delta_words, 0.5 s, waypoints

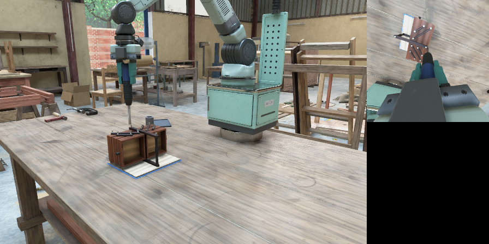R -200 101 961, 0 100 0, -97 0 24, 31. Camera 389, 0 26 97, 100 1 0

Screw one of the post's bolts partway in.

R left 6 up 7 near 12 close 31
